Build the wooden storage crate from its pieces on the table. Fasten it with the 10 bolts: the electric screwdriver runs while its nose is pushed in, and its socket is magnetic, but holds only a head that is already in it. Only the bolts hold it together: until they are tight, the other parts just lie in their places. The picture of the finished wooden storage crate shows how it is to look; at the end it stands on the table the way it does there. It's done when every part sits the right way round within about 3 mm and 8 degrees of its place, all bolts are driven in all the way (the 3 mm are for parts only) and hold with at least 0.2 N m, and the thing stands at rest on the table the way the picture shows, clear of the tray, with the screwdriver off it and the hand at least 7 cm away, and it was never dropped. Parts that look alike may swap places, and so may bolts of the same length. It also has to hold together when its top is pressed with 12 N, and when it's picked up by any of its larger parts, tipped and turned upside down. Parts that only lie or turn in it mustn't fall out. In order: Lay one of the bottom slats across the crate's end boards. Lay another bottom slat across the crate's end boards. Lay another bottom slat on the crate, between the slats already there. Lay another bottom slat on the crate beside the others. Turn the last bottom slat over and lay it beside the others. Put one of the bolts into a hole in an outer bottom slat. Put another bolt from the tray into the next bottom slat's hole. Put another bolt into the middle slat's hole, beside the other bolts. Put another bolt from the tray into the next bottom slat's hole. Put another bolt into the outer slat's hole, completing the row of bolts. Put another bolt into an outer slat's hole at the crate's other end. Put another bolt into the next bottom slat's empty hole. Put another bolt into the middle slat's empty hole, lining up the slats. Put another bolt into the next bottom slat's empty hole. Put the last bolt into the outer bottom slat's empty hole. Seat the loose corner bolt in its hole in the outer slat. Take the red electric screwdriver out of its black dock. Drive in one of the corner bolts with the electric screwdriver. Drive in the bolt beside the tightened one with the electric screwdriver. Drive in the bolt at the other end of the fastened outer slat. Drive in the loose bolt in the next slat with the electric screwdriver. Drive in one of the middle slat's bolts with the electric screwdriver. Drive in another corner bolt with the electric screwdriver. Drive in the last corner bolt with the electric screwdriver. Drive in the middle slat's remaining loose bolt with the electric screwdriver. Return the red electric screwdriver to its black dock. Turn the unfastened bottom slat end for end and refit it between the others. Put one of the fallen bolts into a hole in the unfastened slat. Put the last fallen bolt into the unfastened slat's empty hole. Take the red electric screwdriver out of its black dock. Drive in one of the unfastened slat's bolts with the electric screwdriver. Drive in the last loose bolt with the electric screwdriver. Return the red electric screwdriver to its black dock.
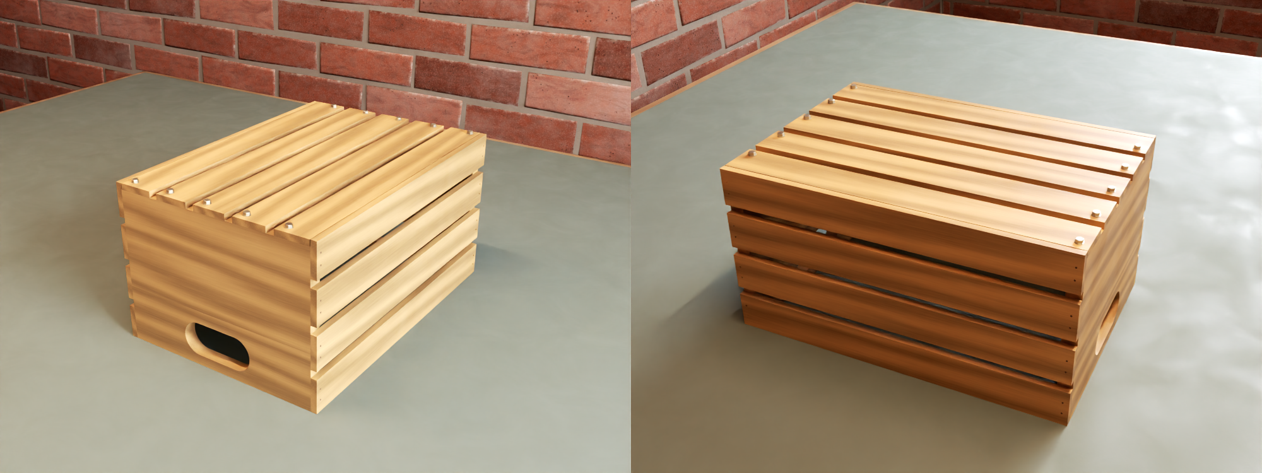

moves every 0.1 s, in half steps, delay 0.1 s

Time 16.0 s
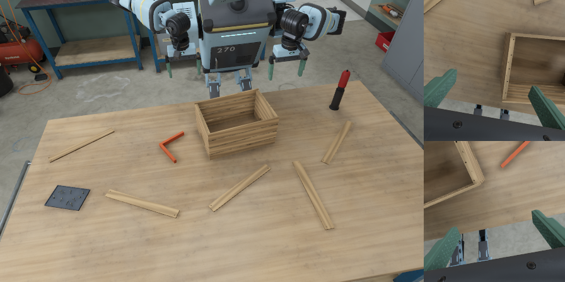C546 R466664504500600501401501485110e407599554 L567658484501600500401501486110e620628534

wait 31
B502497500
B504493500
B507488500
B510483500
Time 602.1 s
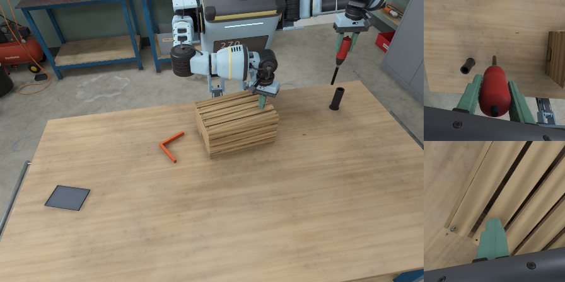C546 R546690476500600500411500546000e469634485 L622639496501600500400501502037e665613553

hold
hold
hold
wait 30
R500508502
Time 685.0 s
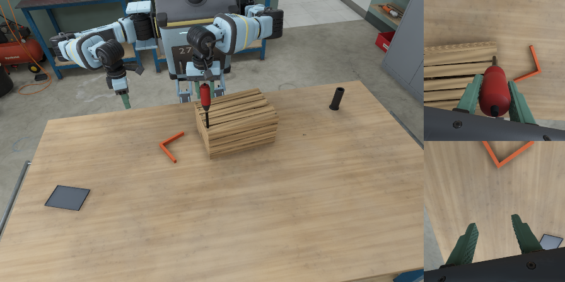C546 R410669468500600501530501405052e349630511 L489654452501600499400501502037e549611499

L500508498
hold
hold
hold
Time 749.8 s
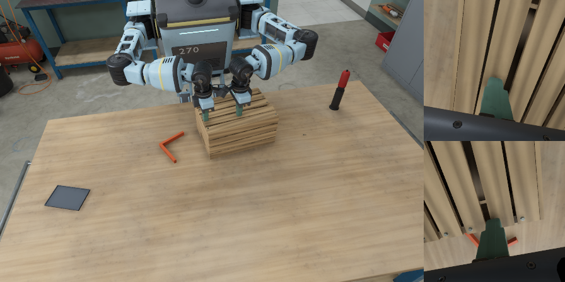C546 R487690463499600501530501405000e411637478 L521693469500600499471501596000e588638509

hold
hold
hold
hold
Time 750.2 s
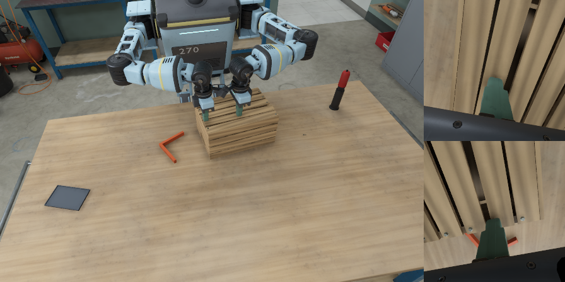C546 R487690463499600501530501405000e411637478 L521693469500600499471501596000e588638509

hold
hold
hold
hold
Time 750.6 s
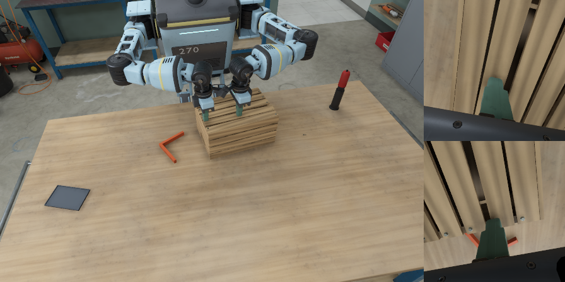C546 R487690463499600501530501405000e411637478 L521693469500600499471501596000e588638509

hold
hold
hold
hold
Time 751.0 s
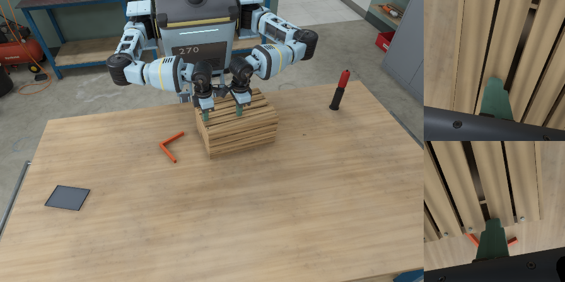C546 R487690463499600501530501405000e411637478 L521693469500600499471501596000e588638509

hold
hold
hold
hold
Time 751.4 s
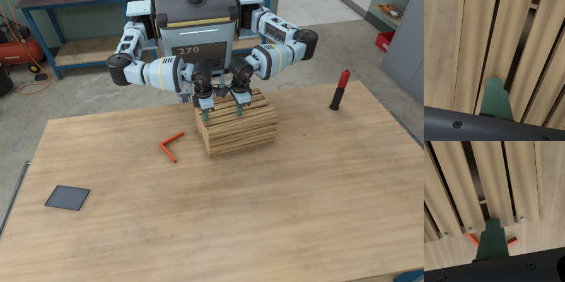C546 R487690463499600501530501405000e411637478 L521693469500600499471501596000e588638509

hold
hold
hold
hold
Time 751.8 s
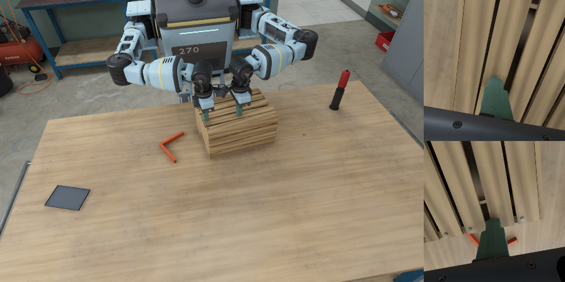C546 R487690463499600501530501405000e411637478 L521693469500600499471501596000e588638509

hold
hold
hold
hold
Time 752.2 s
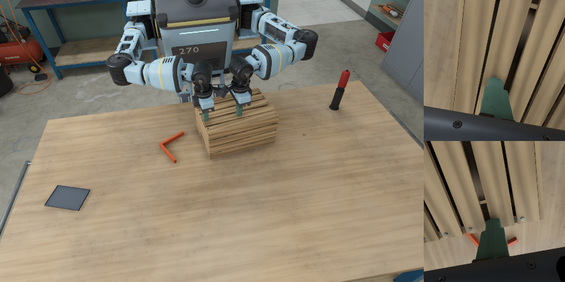C546 R487690463499600501530501405000e411637478 L521693469500600499471501596000e588638509

hold
hold
hold
hold
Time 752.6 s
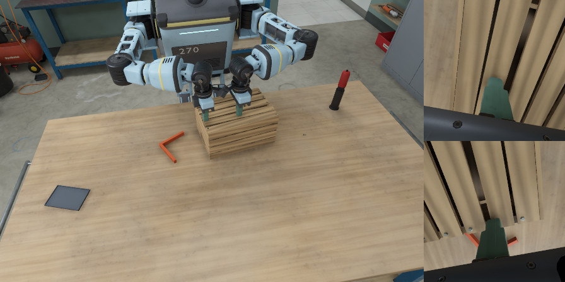C546 R487690463499600501530501405000e411637478 L521693469500600499471501596000e588638509

hold
hold
hold
hold
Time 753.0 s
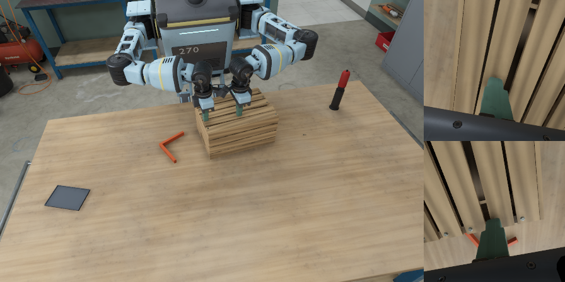C546 R487690463499600501530501405000e411637478 L521693469500600499471501596000e588638509

hold
hold
hold
hold
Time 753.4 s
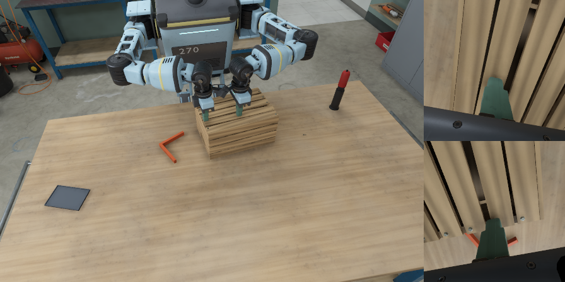C546 R487690463499600501530501405000e411637478 L521693469500600499471501596000e588638509

hold
hold
hold
hold
